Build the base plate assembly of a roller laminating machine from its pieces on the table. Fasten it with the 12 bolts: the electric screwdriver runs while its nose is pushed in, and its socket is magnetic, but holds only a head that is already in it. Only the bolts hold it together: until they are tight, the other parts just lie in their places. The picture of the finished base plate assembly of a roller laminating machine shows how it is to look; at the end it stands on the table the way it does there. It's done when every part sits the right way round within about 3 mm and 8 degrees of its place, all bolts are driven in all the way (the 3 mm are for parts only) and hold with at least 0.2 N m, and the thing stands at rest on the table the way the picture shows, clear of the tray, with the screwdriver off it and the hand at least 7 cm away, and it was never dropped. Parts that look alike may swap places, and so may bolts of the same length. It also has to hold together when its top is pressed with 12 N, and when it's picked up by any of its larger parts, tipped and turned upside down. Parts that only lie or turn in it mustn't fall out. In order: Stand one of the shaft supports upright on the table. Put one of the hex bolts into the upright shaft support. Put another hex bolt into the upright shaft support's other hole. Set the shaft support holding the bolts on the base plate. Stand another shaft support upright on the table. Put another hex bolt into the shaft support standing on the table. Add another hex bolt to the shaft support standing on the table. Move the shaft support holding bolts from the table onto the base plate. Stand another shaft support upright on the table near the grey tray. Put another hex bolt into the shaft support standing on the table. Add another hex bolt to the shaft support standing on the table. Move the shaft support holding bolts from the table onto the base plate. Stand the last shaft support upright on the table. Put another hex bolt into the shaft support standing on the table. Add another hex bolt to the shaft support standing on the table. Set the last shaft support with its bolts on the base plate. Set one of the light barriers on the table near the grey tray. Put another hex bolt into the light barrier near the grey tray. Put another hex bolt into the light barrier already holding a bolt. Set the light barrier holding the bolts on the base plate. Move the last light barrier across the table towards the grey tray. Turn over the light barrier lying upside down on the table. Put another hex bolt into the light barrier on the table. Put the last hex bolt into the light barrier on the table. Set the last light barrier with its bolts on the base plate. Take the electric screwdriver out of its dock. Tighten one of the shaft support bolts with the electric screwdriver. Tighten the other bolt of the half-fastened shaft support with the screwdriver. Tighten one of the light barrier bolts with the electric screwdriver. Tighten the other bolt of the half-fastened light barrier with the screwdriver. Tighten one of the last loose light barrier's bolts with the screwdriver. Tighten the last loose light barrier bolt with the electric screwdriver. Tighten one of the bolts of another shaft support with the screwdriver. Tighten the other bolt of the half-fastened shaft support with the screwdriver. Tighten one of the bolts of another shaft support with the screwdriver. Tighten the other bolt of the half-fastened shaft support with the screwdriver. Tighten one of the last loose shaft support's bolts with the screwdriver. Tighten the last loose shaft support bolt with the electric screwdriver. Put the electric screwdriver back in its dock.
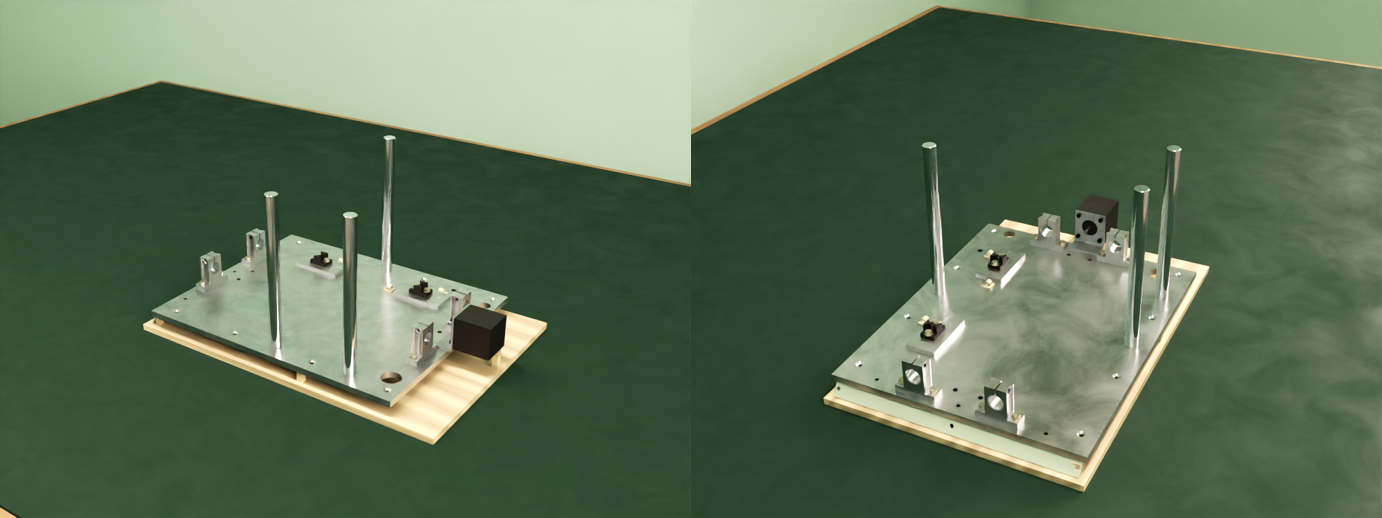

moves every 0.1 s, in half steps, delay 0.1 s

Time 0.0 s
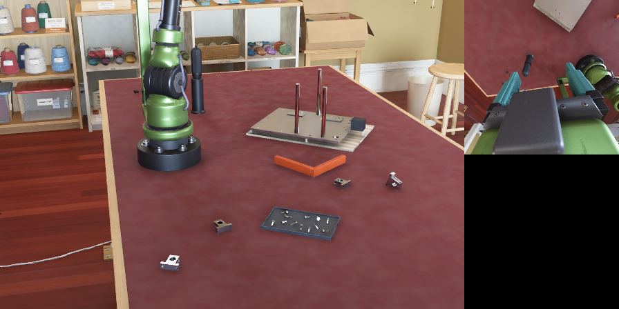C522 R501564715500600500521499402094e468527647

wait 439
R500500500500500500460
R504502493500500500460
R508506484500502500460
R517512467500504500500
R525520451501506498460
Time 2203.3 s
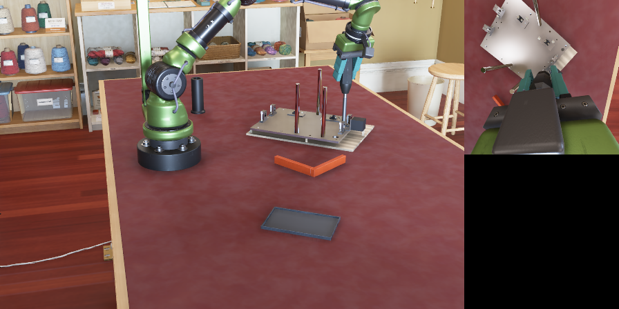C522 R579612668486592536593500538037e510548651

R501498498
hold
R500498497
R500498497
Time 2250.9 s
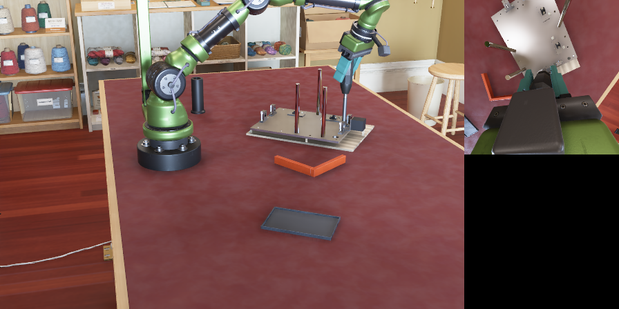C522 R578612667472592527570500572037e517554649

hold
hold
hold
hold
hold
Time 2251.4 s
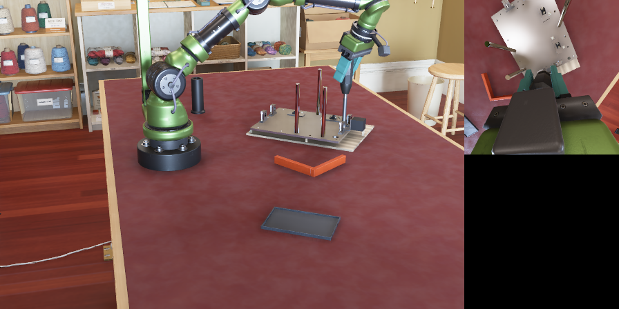C522 R578612667472592527570500572037e517554649

hold
hold
hold
hold
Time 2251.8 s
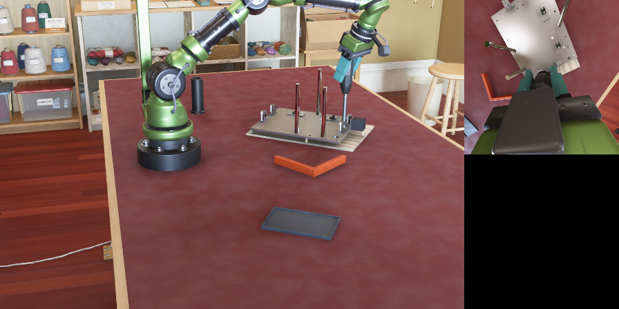C522 R578612667472592527570500572037e517554649

hold
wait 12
R500498500
R500492500
R500486500
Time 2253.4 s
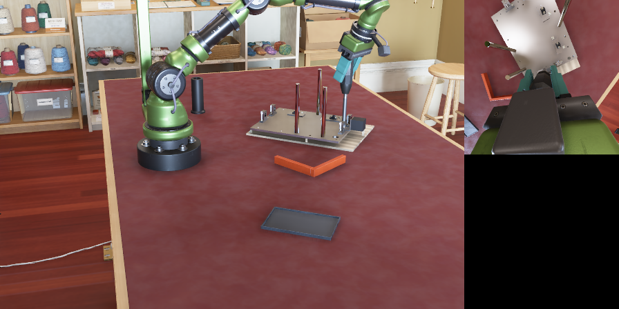C522 R578612667472592527570500572037e517554649

R498482499
R497482500
R496480505
R496480507
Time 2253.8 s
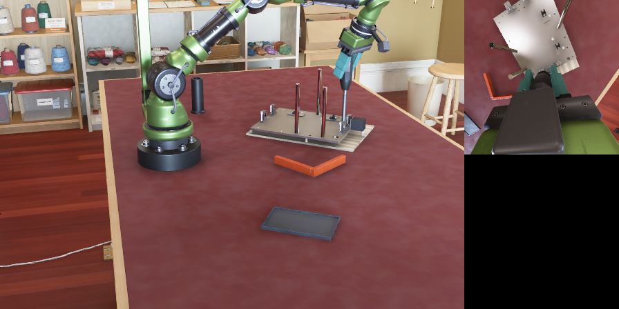C522 R578608667472592527570500572037e516553649

R498480509
R499484507
hold
hold
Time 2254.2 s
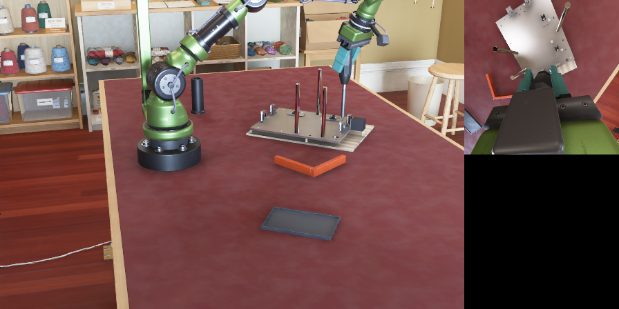C522 R577605669472592527570500572037e516553649

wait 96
R500498497500494500500
R498498496500486500500
R498498496500478500500
R497498497498470499500
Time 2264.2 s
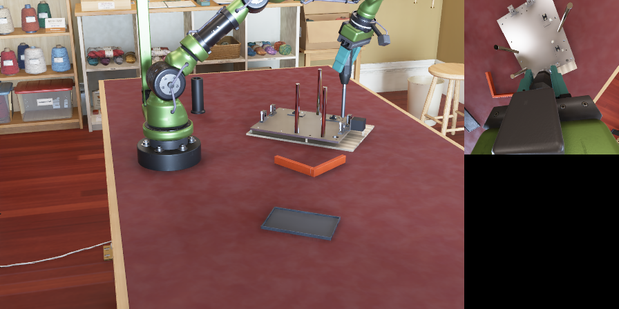C522 R577605668470592525565500576037e517554648

R497498495498468499500
R497500495498470499500
R498500496500480500500
R498500499500490500500
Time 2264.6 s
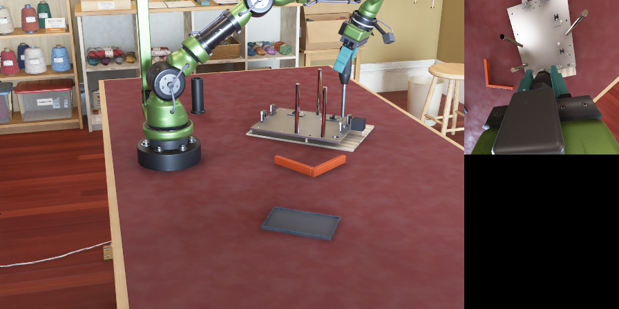C522 R577605667466593517546500589037e519557648

R501500498500496500500
R500500500
hold
hold
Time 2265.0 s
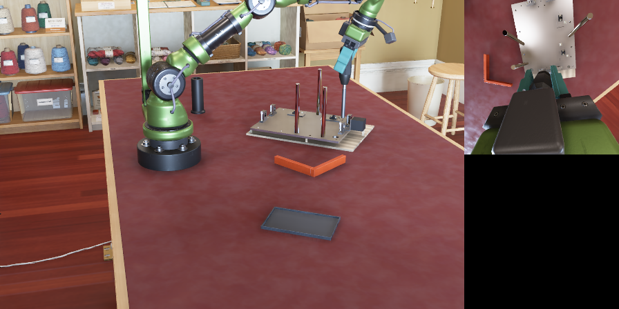C522 R576606667466592517544500590037e519557649

hold
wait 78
R503500500
R506504499
R505510497
